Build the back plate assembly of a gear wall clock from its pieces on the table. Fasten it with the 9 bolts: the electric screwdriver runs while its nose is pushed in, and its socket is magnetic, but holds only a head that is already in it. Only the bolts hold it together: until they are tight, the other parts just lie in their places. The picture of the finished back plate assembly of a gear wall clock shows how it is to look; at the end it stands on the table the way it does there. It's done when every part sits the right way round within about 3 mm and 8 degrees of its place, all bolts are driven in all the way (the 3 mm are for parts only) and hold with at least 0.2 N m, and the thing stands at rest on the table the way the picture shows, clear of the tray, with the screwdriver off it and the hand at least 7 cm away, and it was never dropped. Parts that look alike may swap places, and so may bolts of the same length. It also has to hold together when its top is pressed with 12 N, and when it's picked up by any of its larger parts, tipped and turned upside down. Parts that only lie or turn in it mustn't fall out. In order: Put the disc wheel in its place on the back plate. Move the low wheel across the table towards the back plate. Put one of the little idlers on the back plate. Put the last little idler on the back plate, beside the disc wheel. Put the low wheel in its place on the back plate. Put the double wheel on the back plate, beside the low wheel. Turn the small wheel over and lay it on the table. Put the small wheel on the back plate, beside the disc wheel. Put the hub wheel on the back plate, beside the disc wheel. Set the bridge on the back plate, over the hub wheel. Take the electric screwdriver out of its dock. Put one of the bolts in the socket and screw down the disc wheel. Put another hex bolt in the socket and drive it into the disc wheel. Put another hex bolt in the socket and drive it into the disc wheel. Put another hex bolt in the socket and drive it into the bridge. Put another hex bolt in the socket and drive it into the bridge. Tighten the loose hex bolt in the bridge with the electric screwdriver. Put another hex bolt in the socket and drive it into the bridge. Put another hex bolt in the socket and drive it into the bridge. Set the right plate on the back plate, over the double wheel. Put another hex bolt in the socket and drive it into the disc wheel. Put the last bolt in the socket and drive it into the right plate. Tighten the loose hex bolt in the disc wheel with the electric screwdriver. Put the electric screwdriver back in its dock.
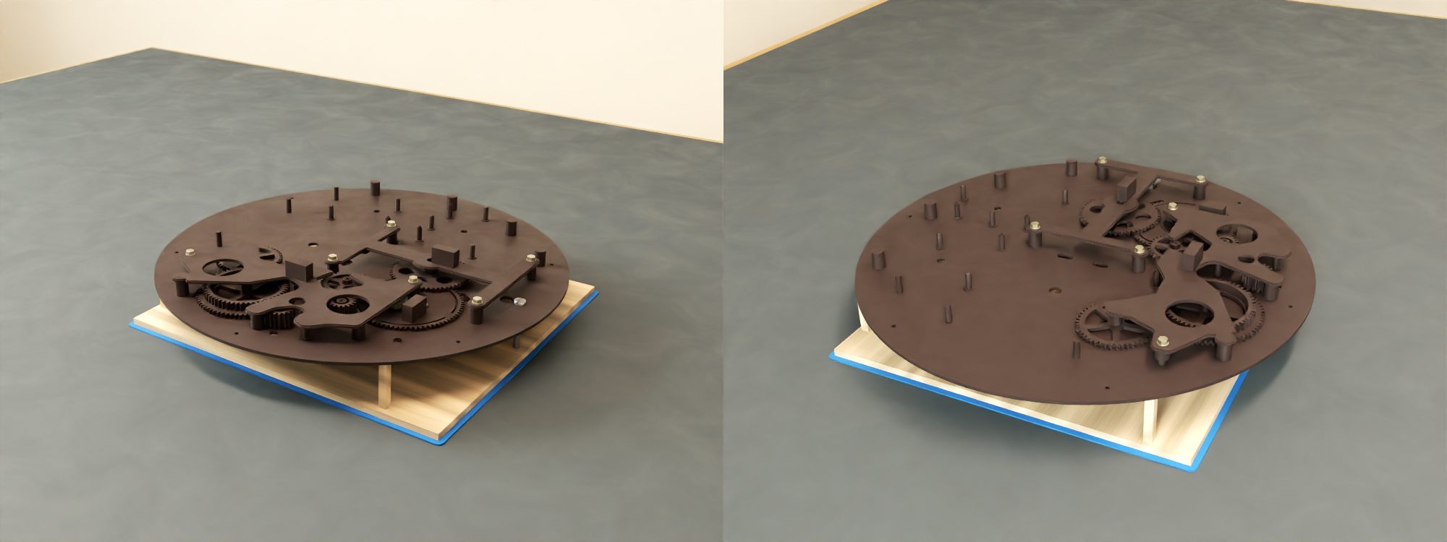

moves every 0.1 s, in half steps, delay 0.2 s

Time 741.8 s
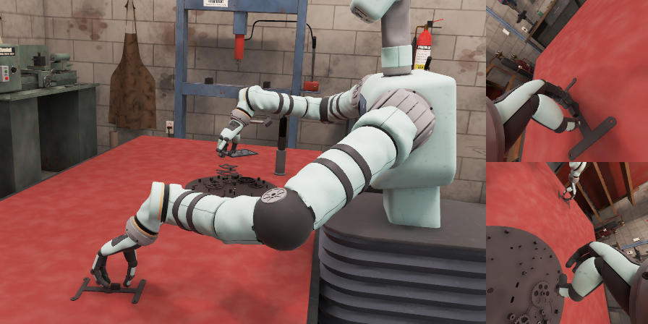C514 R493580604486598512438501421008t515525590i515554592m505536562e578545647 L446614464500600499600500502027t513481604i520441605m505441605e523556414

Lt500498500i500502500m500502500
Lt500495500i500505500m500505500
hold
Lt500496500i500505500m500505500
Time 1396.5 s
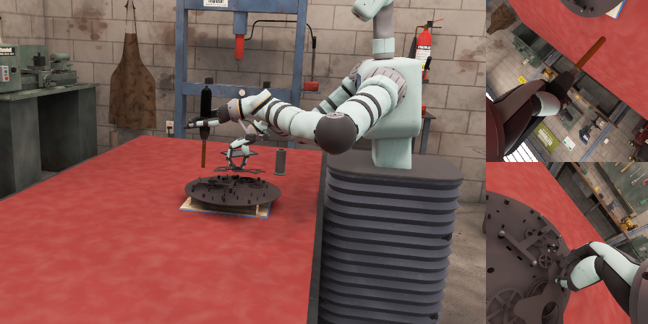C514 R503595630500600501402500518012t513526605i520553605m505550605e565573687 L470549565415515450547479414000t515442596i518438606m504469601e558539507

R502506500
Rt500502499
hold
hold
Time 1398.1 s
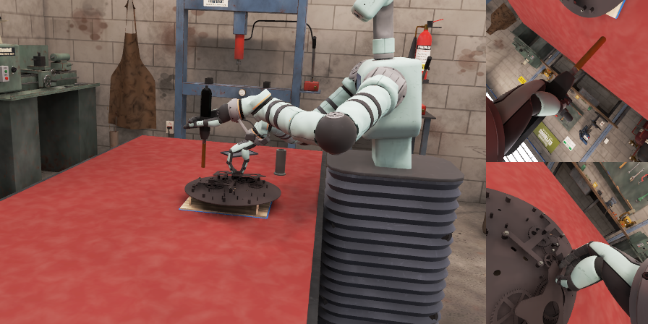C514 R503597630500600501402500519011t513527605i520552605m505550605e565573686 L470549565415515450547479414000t515442596i518438606m504469601e558539507

Ri500499500
hold
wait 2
Rt500501500
hold
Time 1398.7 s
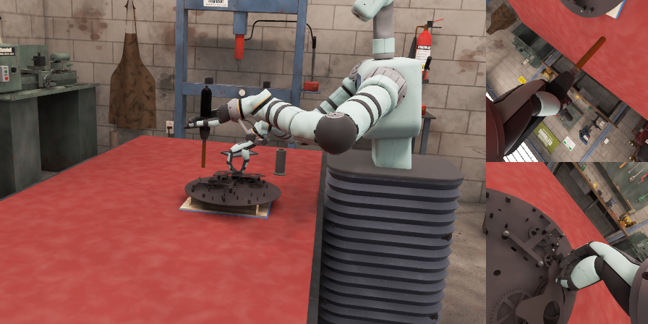C514 R503597630500600501402500519011t513527605i520552605m505549605e565573686 L470549565415515450547479414000t515442596i518438606m504469601e558539507

hold
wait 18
R503498504
R503502504
R504506501500498500500m501500500
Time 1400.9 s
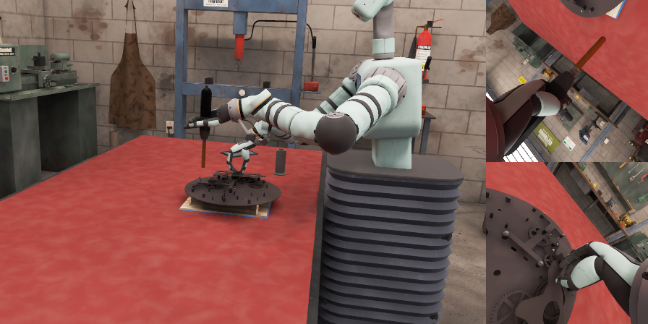C514 R503597630500600501402500519011t513527605i520552605m505549605e565573687 L470549565415515450547479414000t515442596i518438606m504469601e558539507

R504506501
R505504503
R503504504
R502504502
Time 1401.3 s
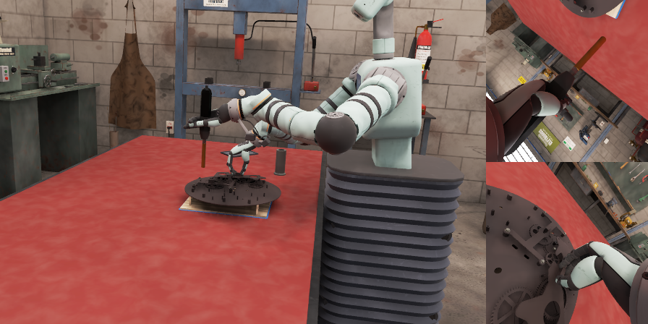C514 R503599630500600501402500518011t513527605i520552605m506549605e565573687 L470549565415515450547479414000t515442596i518438606m504469601e558539507

R504504499
R504504501 Lt503480484
R502500502
Rm500501500 Lt502490494i499513497m500503498
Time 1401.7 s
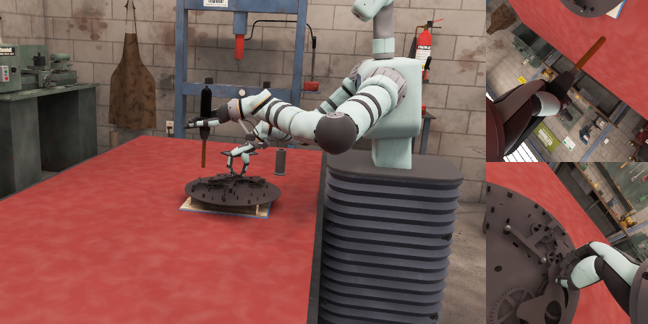C514 R504601630500600501402500518011t513527605i520551605m506549605e566574688 L470549565415515450547479414000t515442596i518437606m504469601e558539507

Lt501493496i499516496m500502499
Lt502492494i500515496
Lt502488491i500512497
Lm500501499
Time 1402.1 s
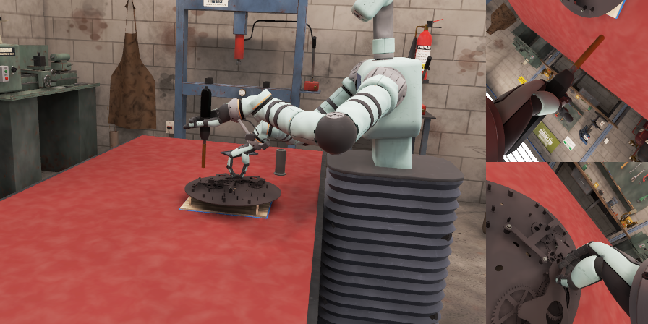C514 R503601630500600501402500518010t513528605i520551605m506550605e566574688 L470549565415515450547479414000t515440595i517438605m504471600e558539507

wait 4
Lt502488491
hold
hold
hold
Lt503488490
Lm500501500
hold
hold
Lm500502499
hold
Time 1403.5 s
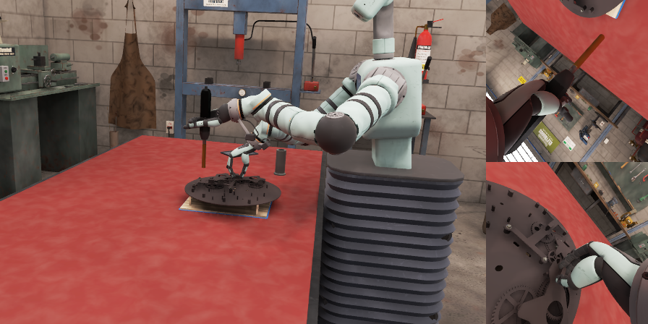C514 R503601630500600501402500518010t513528605i520551605m506550605e566574688 L470549565415515450547479414000t516439595i518437605m504470601e558539507

Lt502488491
hold
hold
Lt502487490
hold
hold
Lt503487489
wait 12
Lm500503498
Lt502487489
hold
Lm500502499
R504498501498506500500 Li499513498
R506498501498510500500
R506496499500508500500
Lt500490493i499513497m501505496
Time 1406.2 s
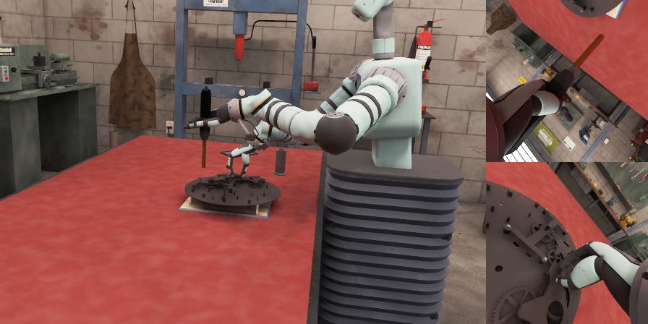C514 R504601630500600500402500521010t513528605i520551605m506550605e566574686 L470549565415515450547479414000t516439594i518437605m504470601e558538507

Lt500492495
Lt500491494m500502499
Lt501490493m500500501
Lt501486489m500504498
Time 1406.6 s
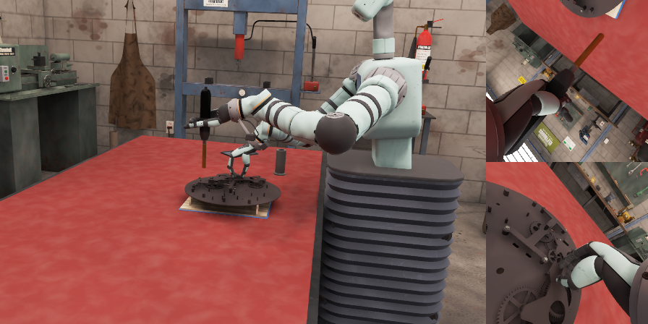C514 R504601630500600501403500524010t513528605i520551605m506550605e567575686 L470549565415515450547479414000t517441596i517436605m504469600e558539507

Lt501485489
R502498502m500501500
Rt500497500i500503500m500504500 Lt501487491
Rt500493500i500507500m500507500 Li500513497
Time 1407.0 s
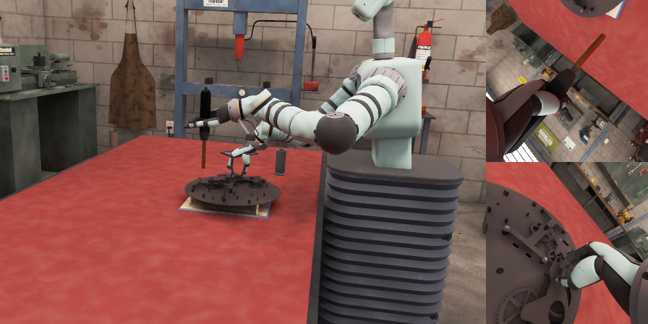C514 R504601630500600501403500524010t513528605i520551605m506550605e567575686 L470549565415515450547479414000t517441596i517438605m504469601e558539507

Rt500492500i500508500m500508500
Rt500492500 Lt501487490
hold
Rt500496500
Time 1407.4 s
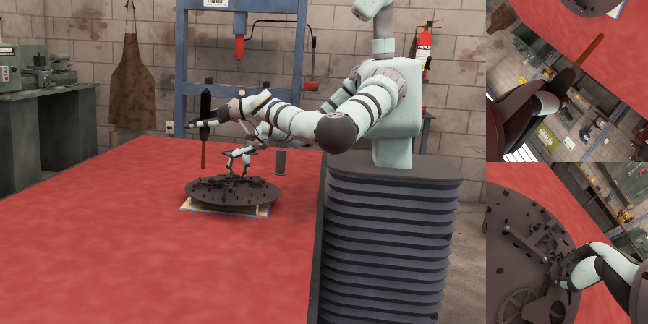C514 R504601630500600501403500524023t513522604i520558605m506558605e567575686 L470549565415515450547479414000t517441597i517438605m504470600e558539507

hold
R502494502
R502492502
R502488502t500501500
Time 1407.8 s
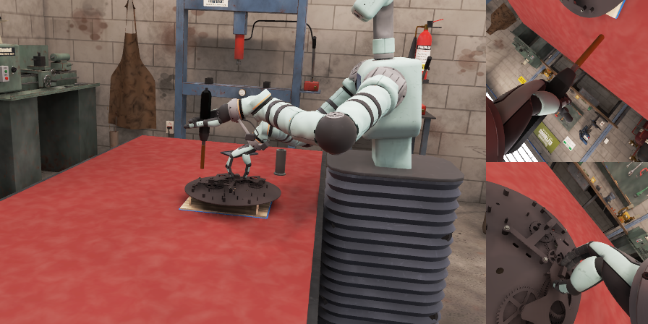C514 R504601630500600501403500524029t513518604i520559605m506560605e567575686 L470549565415515450547479414000t517441596i517438605m504470600e558539507

R503482504e492492501
R503478504t500502500 Lt501487491m500501500
R502474502
R504476501 Lt501487490
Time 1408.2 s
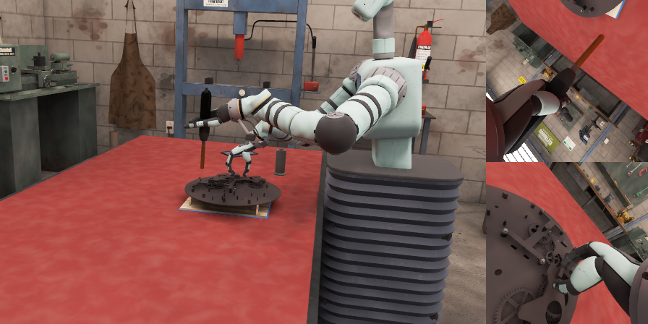C514 R504598630500600501403500524028t513519604i520559605m506560605e566574686 L470549565415515450547479414000t517441596i517438605m504470600e558539507

R504486501 Lm500502498
hold
R502496502
Lm500501500
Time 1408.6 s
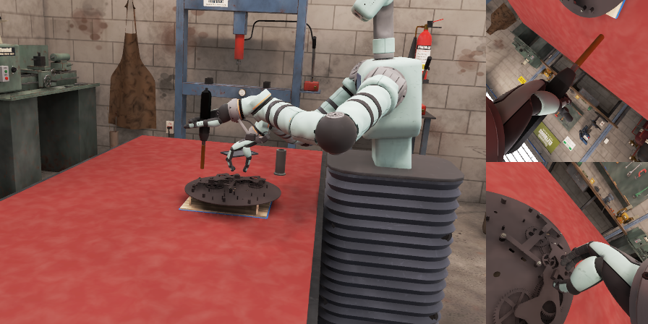C514 R504595630500600501403500524027t513520604i520559605m506560605e566574685 L470549565415515450547479414000t517441596i517438605m504470600e558539507

hold
hold
Lm500502499
Lt502487490
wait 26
Lt502487491
hold
Lt502487490
hold
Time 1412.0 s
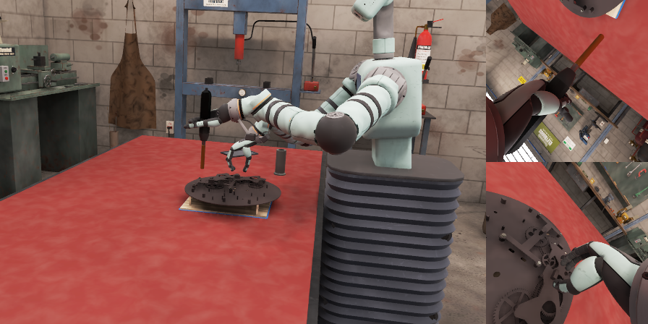C514 R504595630500600501403500524027t513520604i520559605m506560605e566574685 L470549565415515450547479414000t518441597i517439605m504470601e558539507

hold
hold
hold
R500496500500496500500
R498498500500488502500
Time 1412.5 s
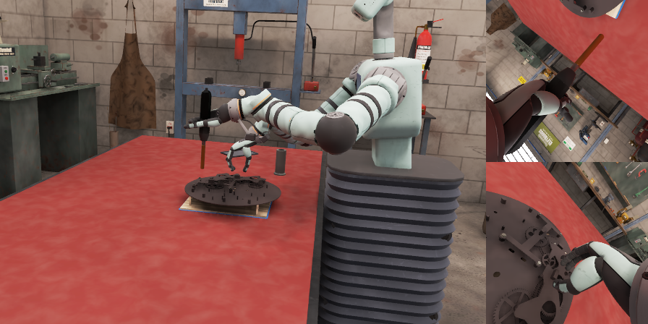C514 R504595630500600501403500524027t513520604i520559605m506560605e566574685 L470549565415515450547479414000t518441596i517438605m504470601e558539507

R498498502500482502500
R499498504498480500500
R498498502498484500500
hold
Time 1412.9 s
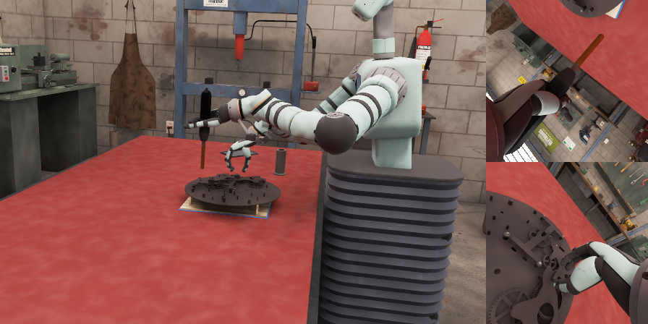C514 R503596630500600501401500512027t513520604i520559605m506560605e564572689 L470549565415515450547479414000t518441596i517438605m504470601e558539507

hold
hold
hold
hold
hold
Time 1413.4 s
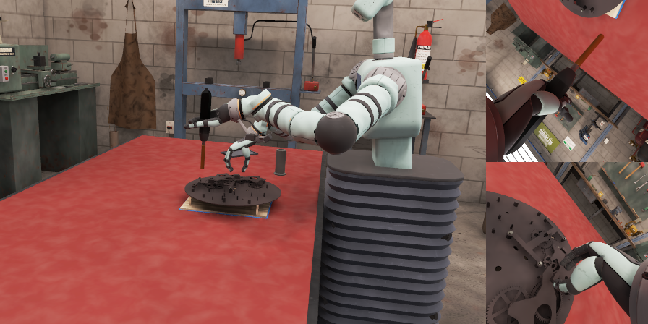C514 R503596630499600500400499509027t513520604i520559605m506560605e564572690 L470549565415515450547479414000t518441596i517438605m504470601e558539507

hold
R502498502
R502506502
R504512501
R504516501
R504516501
R504512501
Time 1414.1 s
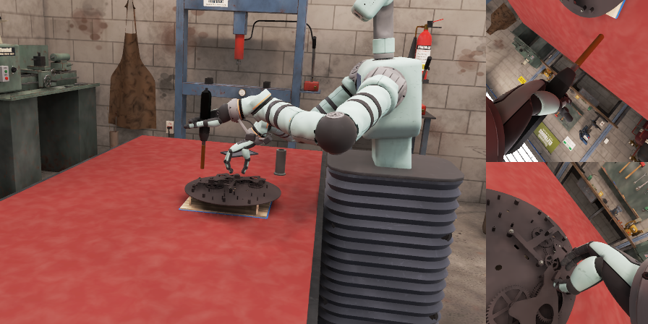C514 R503598630499600500400499509027t513520604i520559605m506560605e565572690 L470549565415515450547479414000t518441596i517438605m504470601e558539507

R502506502
hold
R504498501 Lt502488491
Rt500501500i500499500m500499500
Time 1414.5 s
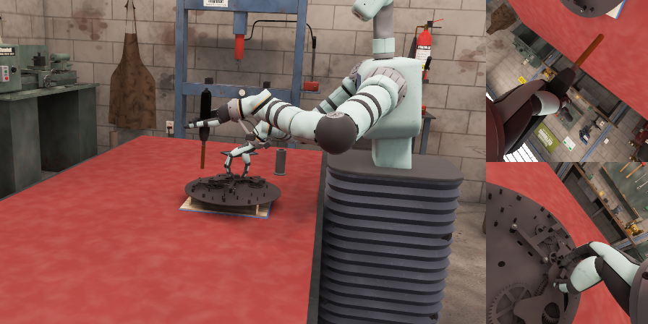C514 R503601630499600500400499509027t513520604i520559605m506560605e565573691 L470549565415515450547479414000t518441596i517438605m504470601e558539507

Rt500505500i500496500m500495500
hold
Rt500505500i500496500m500495500
Rt500504500i500495500m500495500
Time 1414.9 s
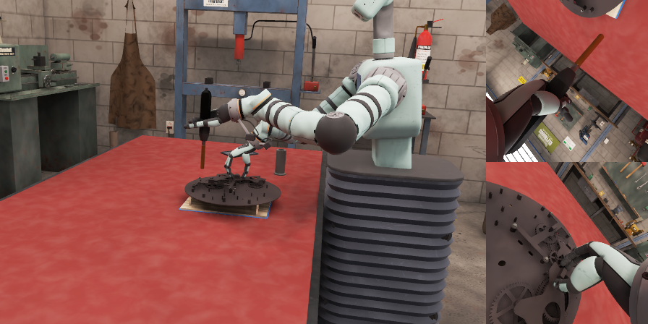C514 R503601630499600500400499509022t513522604i520557605m506557605e565573691 L470549565415515450547479414000t518441596i517438605m504470601e558539507

Rt500499500i500499500m499500500 Lt499487491m501504498
Rt500501500m499500500 Lm500502499
Rt500502500i500499500m500499500 Li500511498m501504498
Ri500499500 Lt500486490i500510498m500503498
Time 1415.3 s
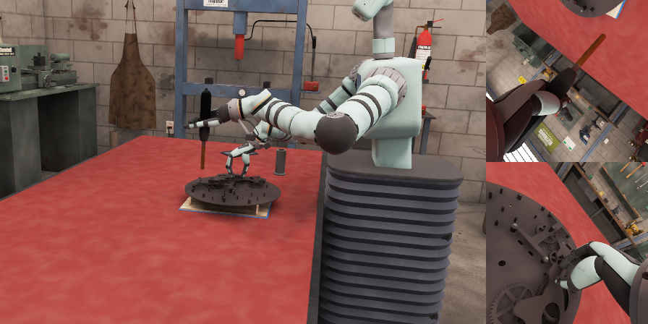C514 R503601630499600500400499509016t513525605i520553605m505553605e565573691 L470549565415515450547479414000t518441597i517440604m504470601e558539507

Lt501485489m501507495
Ri500499500m500498500 Lm501504497
Rt500502499m500498499
Lm500502499
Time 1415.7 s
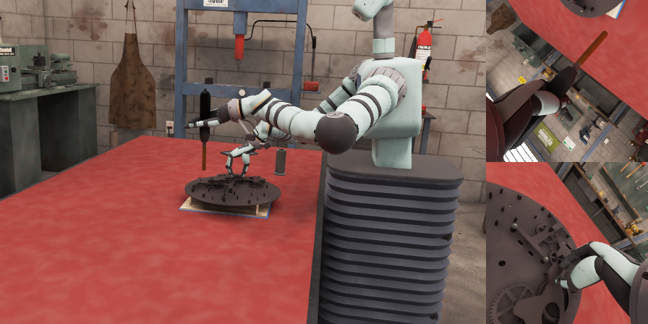C514 R503601630499600500400499509014t513526605i520553605m506553606e565573691 L470549565415515450547479414000t517441596i517440605m505470600e558539507

hold
R502496502 Lt502487491
R500488502 Lm500504498
R500478502e490490500
R502474502 Lt503486490
R502474502
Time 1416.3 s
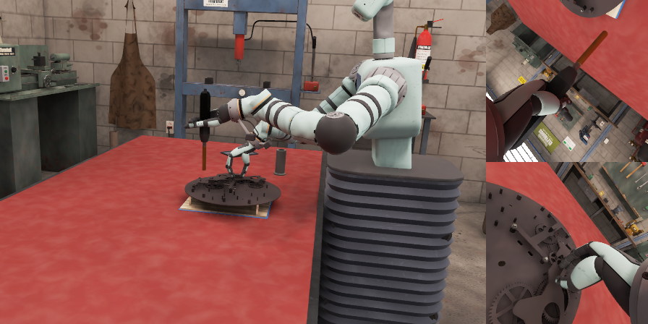C514 R503600630500600500400500509014t513526604i520553605m506553605e564572691 L470549565415515450547479414000t517442597i517441604m504469601e558539507

R504482501
hold
hold
hold
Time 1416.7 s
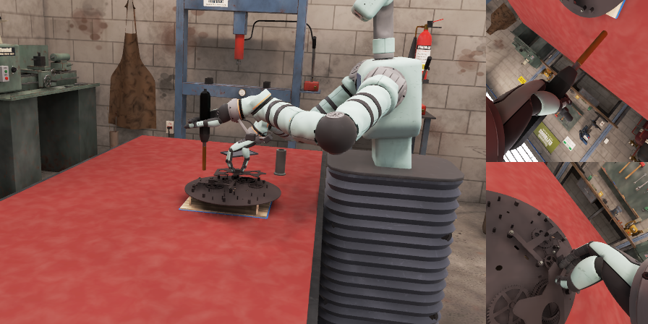C514 R503596630499600500400499509014t513526604i520553605m506553605e564572690 L470549565415515450547479414000t517442597i517441604m504469601e558539507

Lt503486490
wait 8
Lt503486489
hold
hold
Lt503487491
hold
hold
Lt503486490
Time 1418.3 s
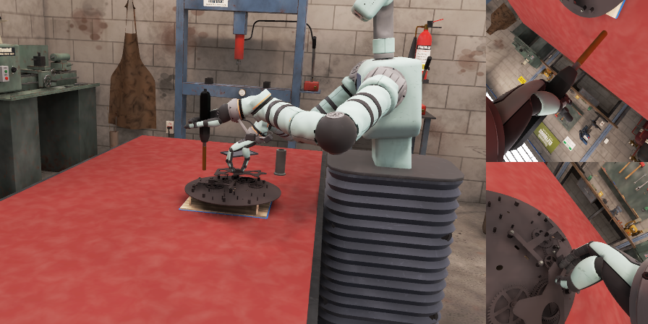C514 R503596630499600500400499509014t513526604i520553605m506553605e564572690 L470549565415515450547479414000t518442597i517441604m504469601e558539507

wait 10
Lt503486489
hold
hold
Lt502487491
hold
hold
Lt503486490
hold
hold
hold
hold
hold
hold
hold
hold
Lm500503498
hold
Lt502486489
hold
hold
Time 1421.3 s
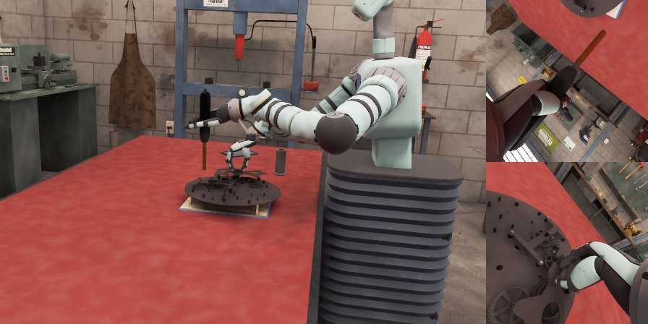C514 R503596630499600500400499509014t513526604i520553605m506553605e564572690 L470549565415515450547479414000t519441596i517441604m504469601e558539507

Lt502487491
hold
hold
Lt502486490
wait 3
Lt502486489
hold
hold
Lt502487491
hold
hold
Lt501486490
hold
R502498502
R500502502
R500508502500502500500
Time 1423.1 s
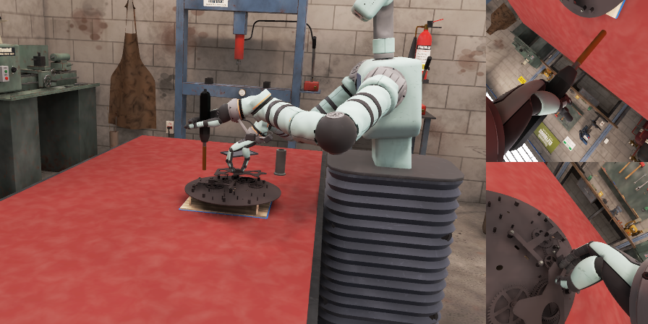C514 R503596630499600500400499509014t513526604i520553605m506553605e564572690 L470549565415515450547479414000t519442597i517441604m504469601e558539507

R502510502500504500500
R502510502500504500500
R500510502500504500500
R500508500
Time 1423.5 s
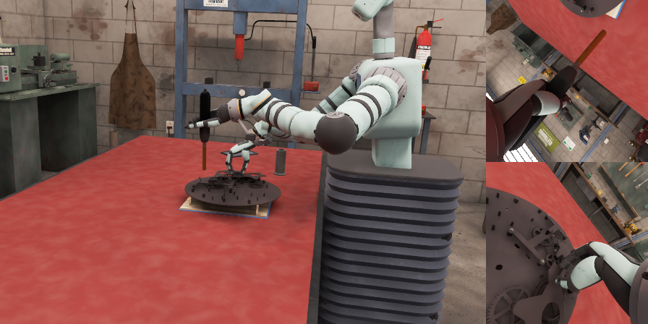C514 R503599630500600500401500511014t513526604i520553605m506553605e564572690 L470549565415515450547479414000t519442597i517441604m504469601e558539507

R502504502500502500500
R502502502 Lm500502499
R502500502
R504498501
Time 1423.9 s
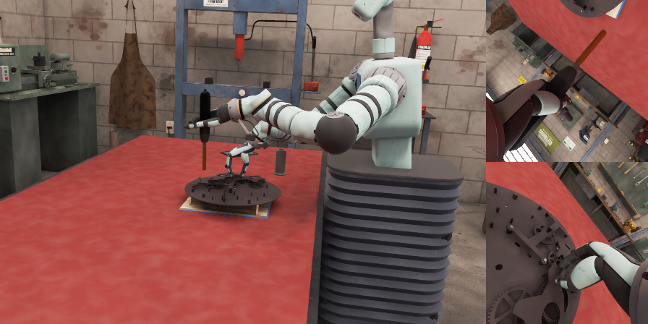C514 R503601630500600501401500513014t513526604i520553605m506553605e565573689 L470549565415515450547479414000t519442597i517441604m504469601e558539507

R504498501 Lm500503498
Lt498487490i500510497m501506496
Li500512497
Li500513497m500502499
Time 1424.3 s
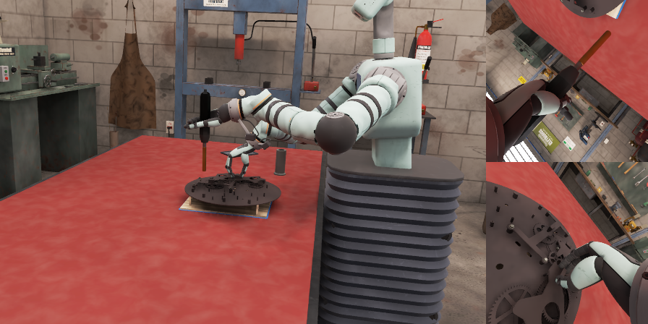C514 R503601630500600501401500513012t513527604i520552605m506552605e565573689 L470549565415515450547479414000t519441596i517439605m504469601e558539507

Lt499488491m500499501
hold
Lm500501500
hold
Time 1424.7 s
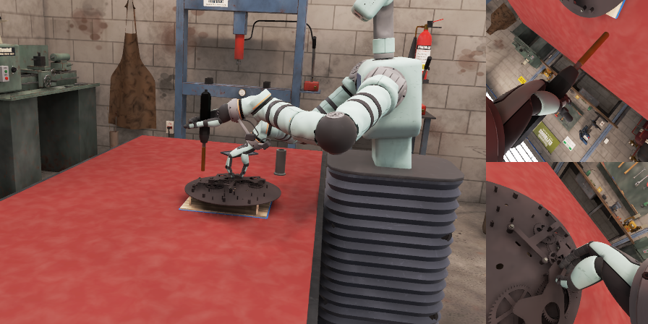C514 R503601630500600501401500513012t513527604i520552605m506552605e565573689 L470549565415515450547479414000t518440596i516439605m504469601e558539507

hold
Lt500489492
hold
hold
Lt500488491i501513497
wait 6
Lt500488491
Lm500501499
hold
hold
hold
hold
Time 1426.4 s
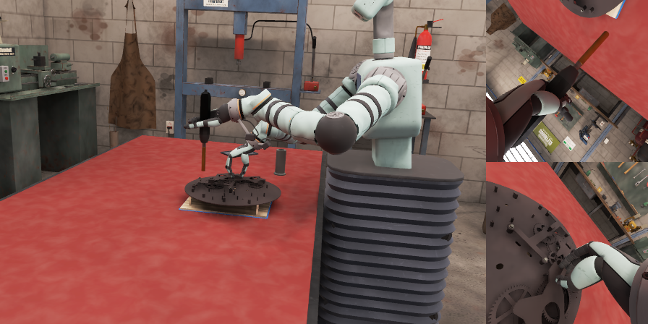C514 R503601630500600501401500513012t513527604i520552605m506552605e565573689 L470549565415515450547479414000t519440596i517439605m504468602e558539507

hold
hold
Lm500501500
hold
hold
Lm500502499
Lt501488492
hold
Lt501488491
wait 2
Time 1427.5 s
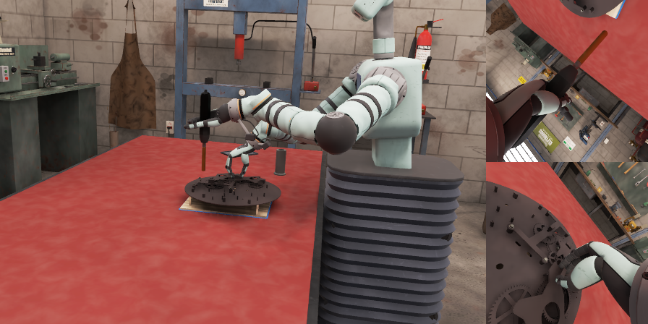C514 R503601630500600501401500513012t513527604i520552605m506552605e565573689 L470549565415515450547479414000t520442597i517439605m504468602e558539507

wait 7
Rt500498500i500502500m500503500
Rt500494501i500506500m500506501
Rt500493501i500507500m500507501
Ri500505500
Rt499495500 Li500514496
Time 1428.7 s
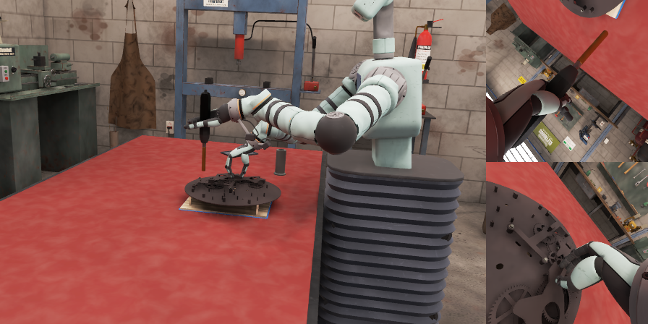C514 R503601630500600501401500513019t513524604i520556605m506555605e565573689 L470549565415515450547479414000t520441596i517439605m504468602e558539507

hold
hold
R502496502t500499500
R502492502
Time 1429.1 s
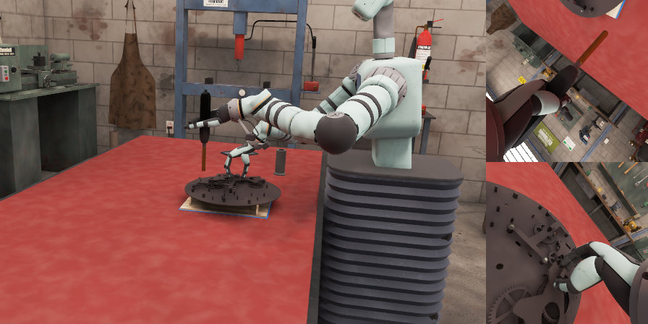C514 R503601630500600501401500513027t512519605i520559605m506559606e565573689 L470549565415515450547479414000t520441596i517439605m504468602e558539507

R504486499t500501500
R504482499
R502478502
R501474504
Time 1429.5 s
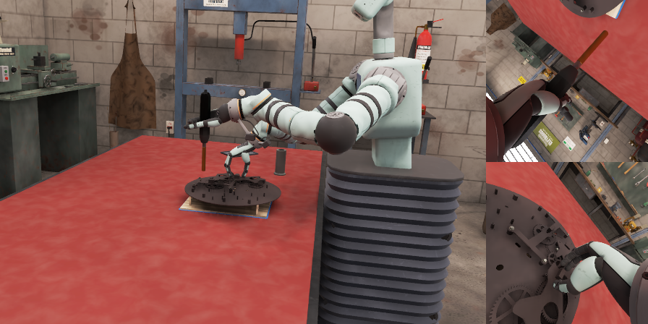C514 R503599629500600500401500513027t513519605i520559605m506559606e565573689 L470549565415515450547479414000t520441596i517439605m504468602e558539507

R501478504
R502488502
hold
R502496502
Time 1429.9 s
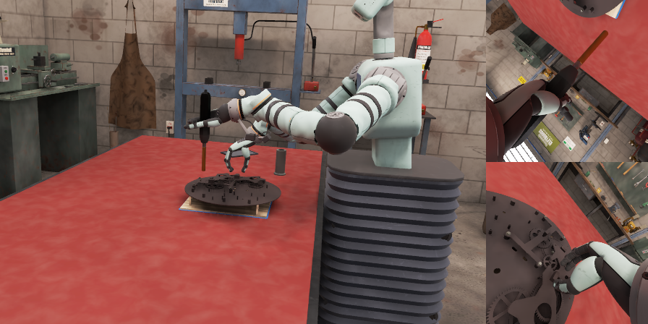C514 R503596630500600500401500513027t513520605i520559605m506559606e564572688 L470549565415515450547479414000t520441596i517439605m504468602e558539507

hold
Li499514496
Lt500489492
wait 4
Lt501489491
hold
Lm500501500
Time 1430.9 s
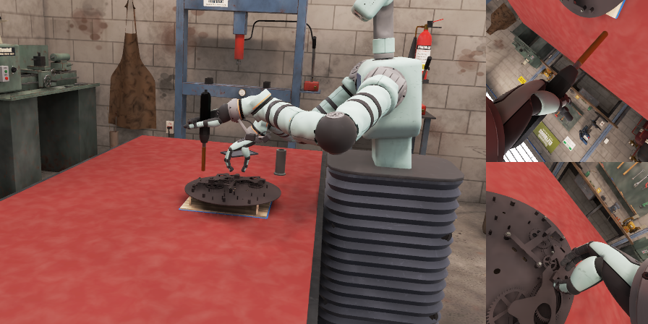C514 R503596630500600501401500513027t513520605i520559605m506559606e564572688 L470549565415515450547479414000t519441596i516439605m504468602e558539507

Lt501489492
hold
Lm500502499
hold
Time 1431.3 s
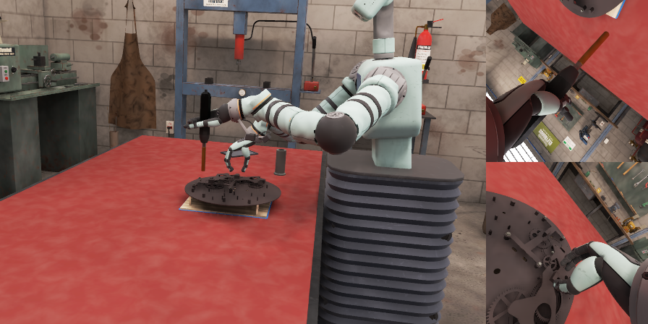C514 R503596630500600501401500513027t513520605i520559605m506559606e564572688 L470549565415515450547479414000t519441596i516439605m504468603e558539507

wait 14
Lt502490492
hold
Lt502490493
Lt501490493
hold
hold
